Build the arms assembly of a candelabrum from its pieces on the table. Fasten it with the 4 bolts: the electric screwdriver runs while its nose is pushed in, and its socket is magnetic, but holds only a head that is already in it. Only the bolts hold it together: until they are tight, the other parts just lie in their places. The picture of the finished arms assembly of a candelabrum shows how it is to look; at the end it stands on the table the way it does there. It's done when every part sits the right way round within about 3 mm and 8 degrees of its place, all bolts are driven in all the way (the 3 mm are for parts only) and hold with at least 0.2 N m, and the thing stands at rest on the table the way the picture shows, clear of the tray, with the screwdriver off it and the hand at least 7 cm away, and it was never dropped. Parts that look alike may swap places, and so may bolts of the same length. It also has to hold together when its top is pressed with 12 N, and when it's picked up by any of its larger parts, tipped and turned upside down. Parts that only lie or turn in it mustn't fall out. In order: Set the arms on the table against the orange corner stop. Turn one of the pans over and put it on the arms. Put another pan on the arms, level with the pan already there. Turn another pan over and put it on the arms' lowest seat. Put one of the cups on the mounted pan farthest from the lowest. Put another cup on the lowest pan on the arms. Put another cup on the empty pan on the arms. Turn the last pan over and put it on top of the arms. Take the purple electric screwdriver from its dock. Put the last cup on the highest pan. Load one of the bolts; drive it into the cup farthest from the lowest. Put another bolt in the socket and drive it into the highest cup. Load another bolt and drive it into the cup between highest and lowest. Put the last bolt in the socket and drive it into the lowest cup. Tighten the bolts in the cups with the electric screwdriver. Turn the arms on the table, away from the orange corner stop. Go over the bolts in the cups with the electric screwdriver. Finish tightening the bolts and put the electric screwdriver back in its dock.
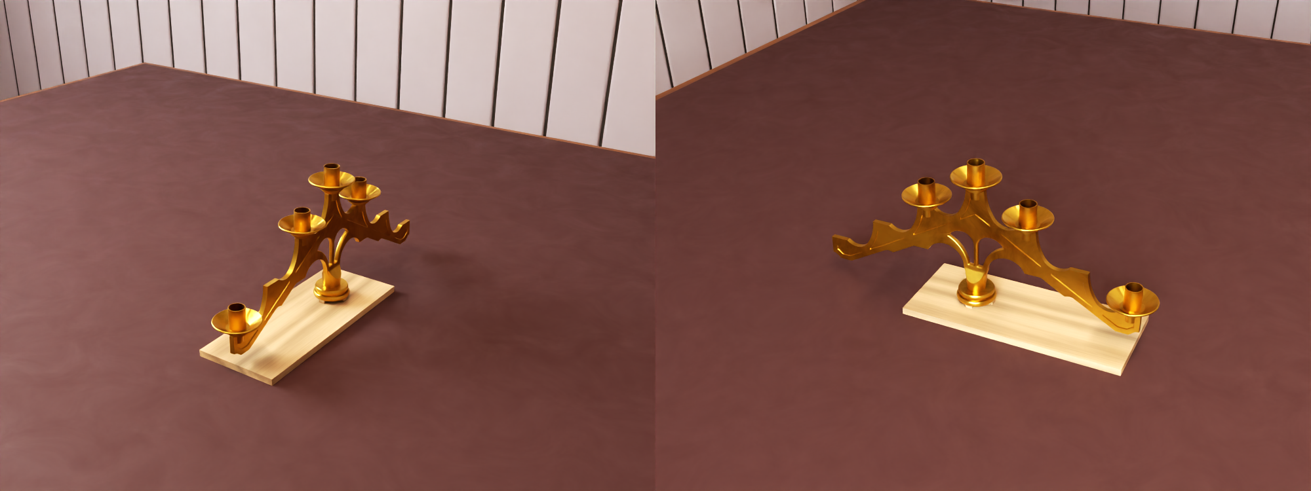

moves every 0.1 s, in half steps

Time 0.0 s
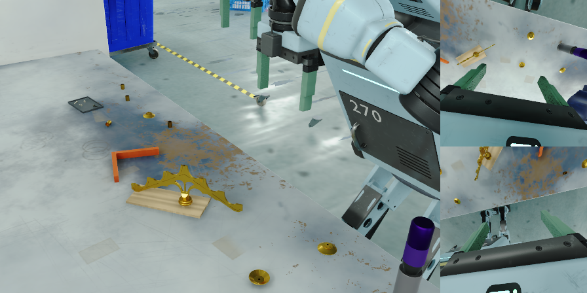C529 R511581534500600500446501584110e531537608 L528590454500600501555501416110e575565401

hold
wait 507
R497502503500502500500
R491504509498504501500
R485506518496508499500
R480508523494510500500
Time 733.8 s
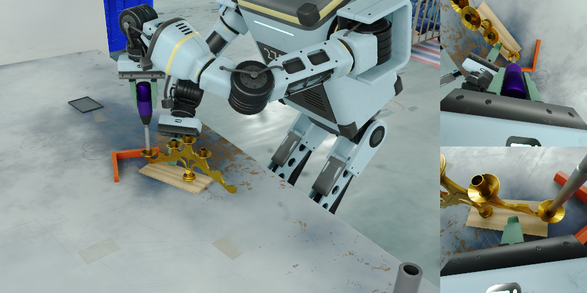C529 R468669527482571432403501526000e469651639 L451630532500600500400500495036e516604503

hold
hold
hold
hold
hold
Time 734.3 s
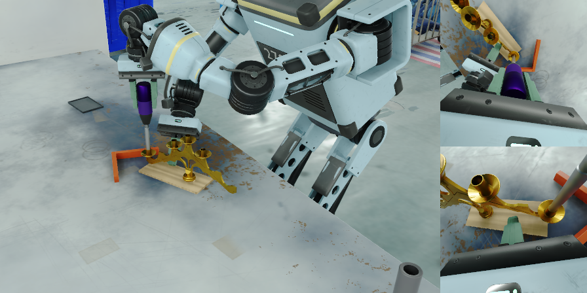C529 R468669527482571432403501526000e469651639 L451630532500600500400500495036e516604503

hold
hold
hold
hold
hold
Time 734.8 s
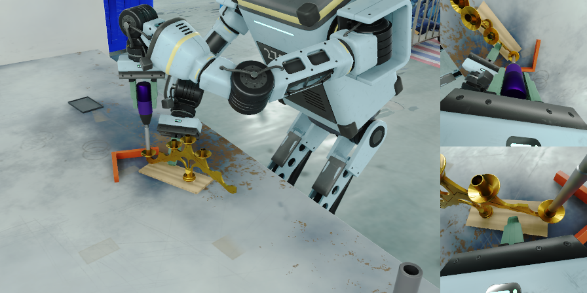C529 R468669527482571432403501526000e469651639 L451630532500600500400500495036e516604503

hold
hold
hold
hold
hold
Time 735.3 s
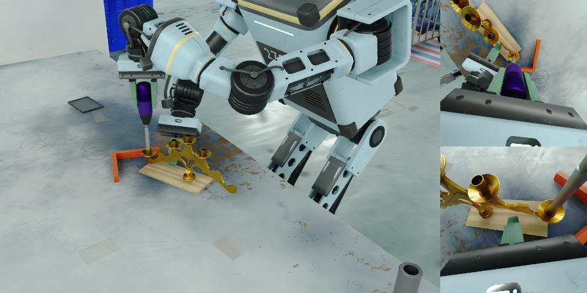C529 R468669527482571432403501526000e469651639 L451630532500600500400500495036e516604503

hold
hold
hold
hold
hold
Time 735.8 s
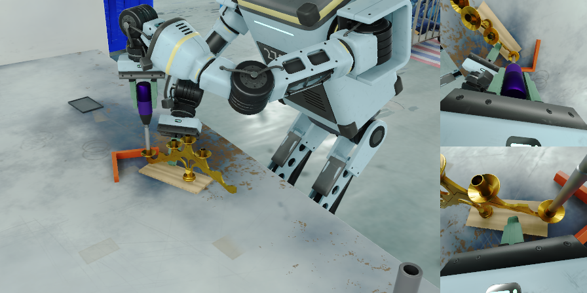C529 R468669527482571432403501526000e469651639 L451630532500600500400500495036e516604503

hold
hold
hold
hold
hold
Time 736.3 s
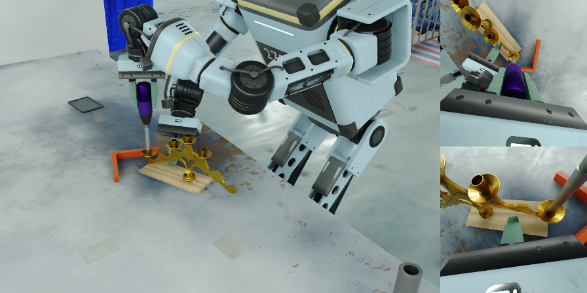C529 R468669527482571432403501526000e469651639 L451630532500600500400500495036e516604503

hold
hold
hold
hold
hold
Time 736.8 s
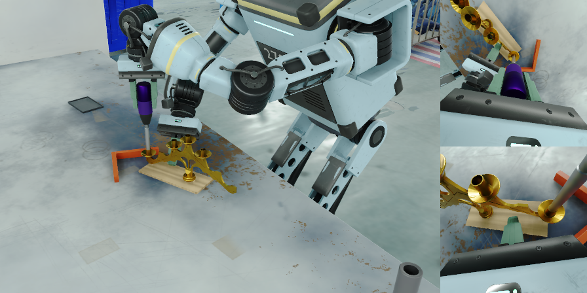C529 R468669527482571432403501526000e469651639 L451630532500600500400500495036e516604503

hold
hold
hold
hold
hold
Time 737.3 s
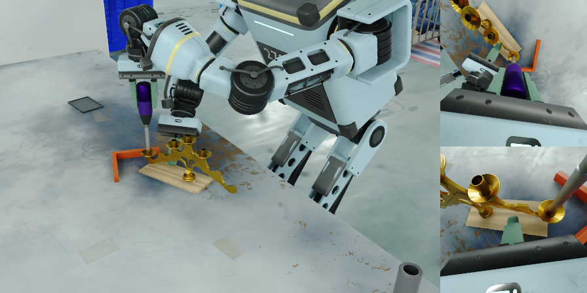C529 R468669527482571432403501526000e469651639 L451630532500600500400500495036e516604503

hold
hold
hold
R499498504
R501492508
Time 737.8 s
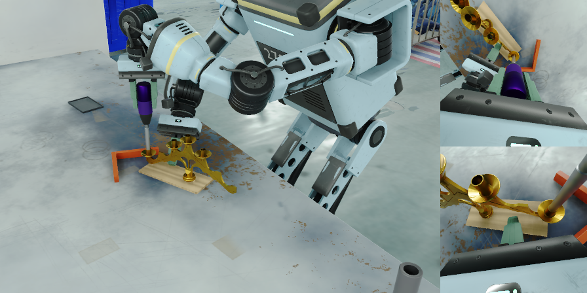C529 R468669527482571432403501526000e469651639 L451630532500600500400500495036e516604503

R494484519494500502500
R482476529487502504500
R464470537477504508500
R448464540468506511500
R450470534470506510500
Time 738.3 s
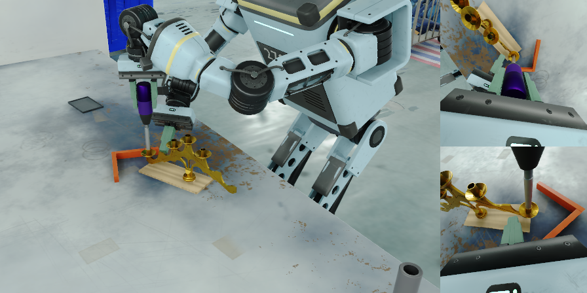C529 R460662535477558422404500528000e469650653 L451630532500600500400500495036e516604503

R461480517477504508500
R474488498485502505500
R485498488
R494500487
R495502491
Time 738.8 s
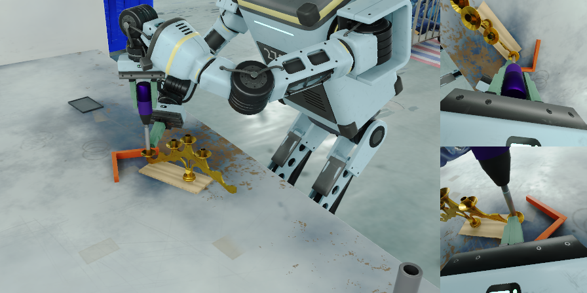C529 R454659536473547416405500530000e470650657 L451630532500600500400500495036e516604503

hold
hold
hold
hold
hold
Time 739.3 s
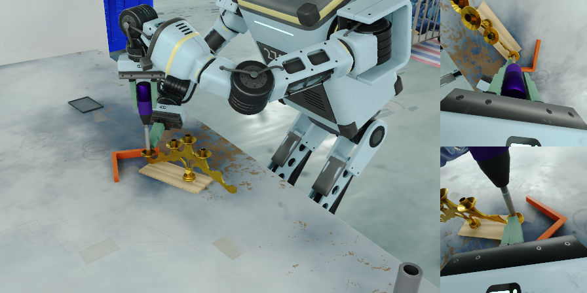C529 R453659535473547416405500530000e470650657 L451630532500600500400500495036e516604503

hold
R500502500
R500506500
R500506500
R500506500
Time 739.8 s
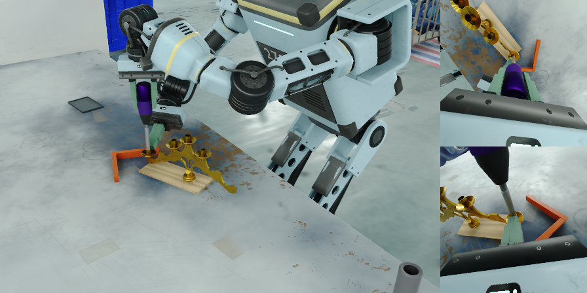C529 R453660535473547416405500530000e471651657 L451630532500600500400500495036e516604503

hold
hold
hold
hold
hold
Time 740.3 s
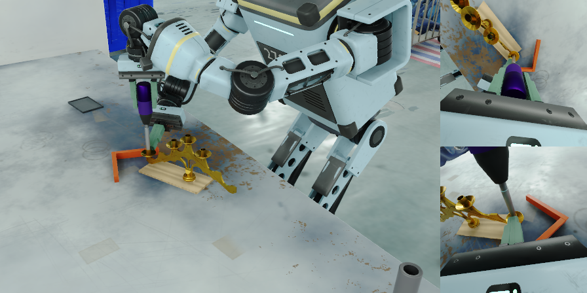C529 R453661535473547416405500530000e471651657 L451630532500600500400500495036e516604503

hold
R500504500
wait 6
L500502500
L500506500
L500516500
L500512500
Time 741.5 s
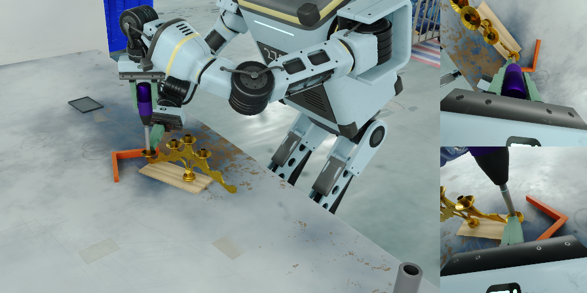C529 R453661535473547416405500530000e471651657 L452630532500600500400500495036e517605502

L500498500
L498494501
hold
hold
hold
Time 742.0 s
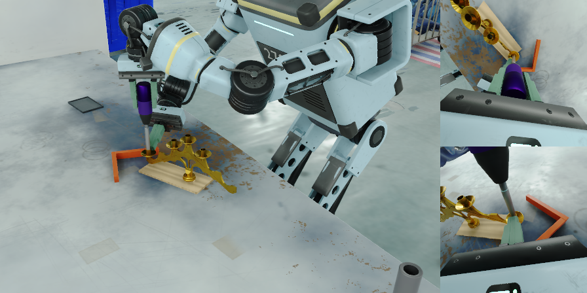C529 R453661535473547416405500530000e471651657 L451630532500600500400500495036e516604503

hold
hold
R501504502
R501506502
R501508502
R501510502
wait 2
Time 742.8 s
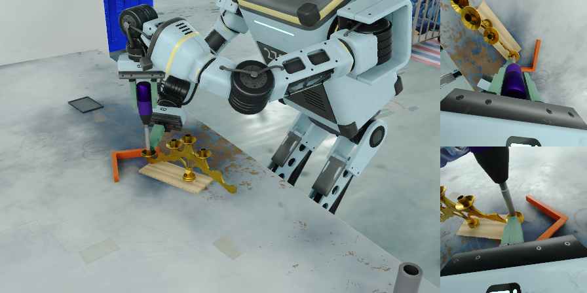C529 R453661535473546415405500530000e471651657 L451630532500600500400500495036e516604503

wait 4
L499502498
L499508498
L500516500
L500510500
L500496500
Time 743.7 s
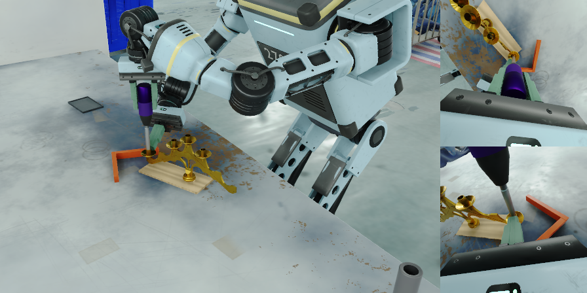C529 R453661535473546415405500530000e471651657 L452630532500600500400500494036e517605502

L498494501
hold
hold
hold
Re523520492
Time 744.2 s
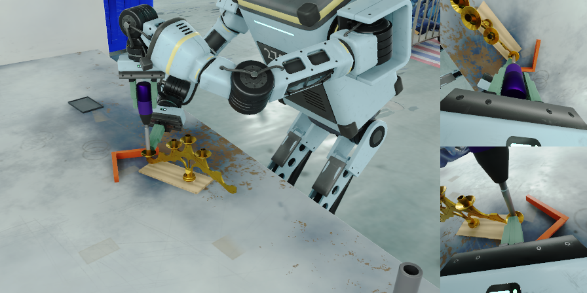C529 R453661535473546415405500530000e471651657 L451630532500600500400500495036e516604503

hold
R501514502
R501516502
R501520502
R501522502
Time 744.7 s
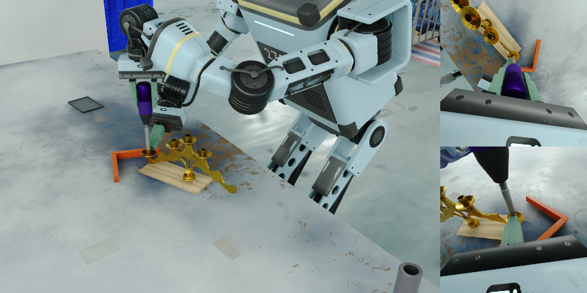C529 R453661535473545415405500530000e474654656 L452630532500600500400500495036e516604503

hold
hold
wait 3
L499502498
L499504498
L499510498
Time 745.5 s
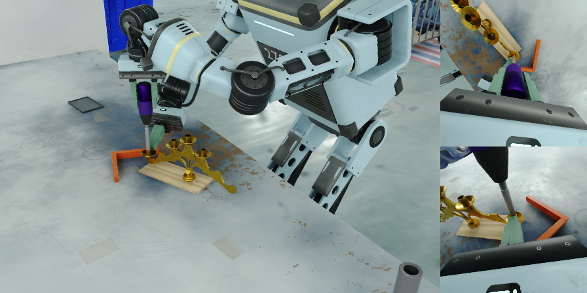C529 R453661535473544415405500530000e475654657 L452630532500600500400500495036e517605502

L497516499
L497508499
L497496499
hold
L499502498
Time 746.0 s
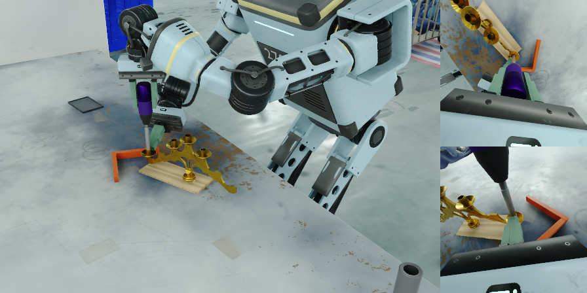C529 R453661535473544415405500530000e475654657 L452630532500600500400500495036e516605503

hold
hold
Re509506497
Re497498499
Re472478505
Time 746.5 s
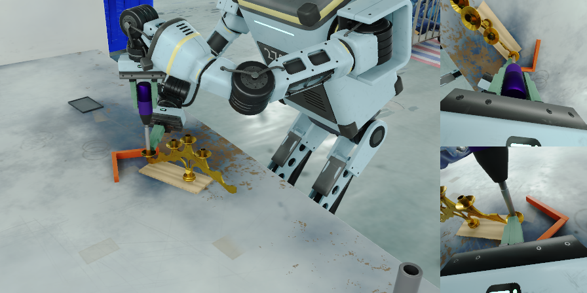C529 R453661535473544415405500530000e475654656 L452630532500600500400500495036e517605502

Re454462509
R501520502e452456508
Re455456504
Re456456502
Re458454499
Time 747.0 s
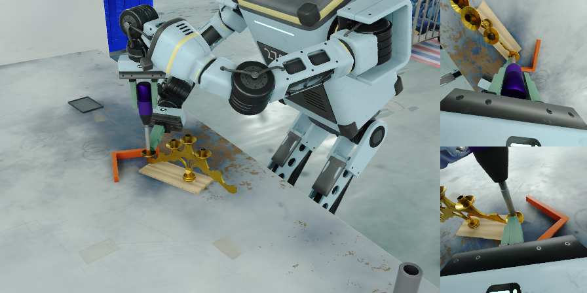C529 R453661535473545415405500530000e463643658 L452630532500600500400500495036e517605502

Re461454498
Re465454495
Re475468496
hold
hold
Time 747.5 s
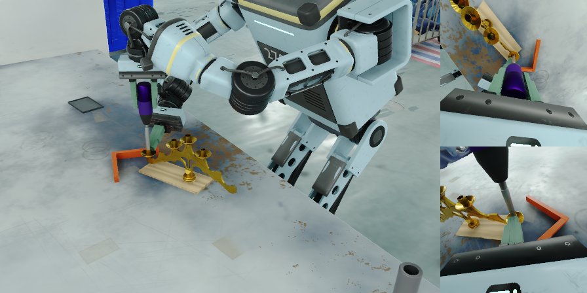C529 R453661535473545415405500530000e456634658 L452630532500600500400500495036e517605502

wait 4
R501514502
R503508503
R507500508
R515496514507500496500
R528500514513498494500
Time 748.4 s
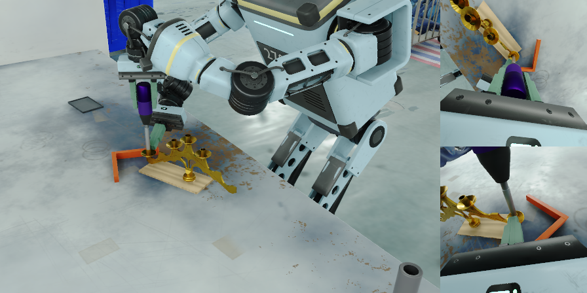C529 R454660535473546416405500530000e455633658 L451630531500600501400500495036e517605502

R539508502519496494500
R546520480527494491500e479486444
R550528466532494489500
R540526463529496492500
R527522468519496494500
